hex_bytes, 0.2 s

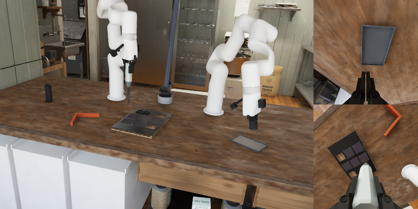R -131 310 1373, 1 100 -1, -66 1 76, 34. L 471 484 1109, 17 97 -16, 67 0 74, 2. Camera 604, 2 35 94, 100 -5 0

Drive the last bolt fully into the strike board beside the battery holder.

8448177FE800800800FFF8E57715DF8058287F3FFF
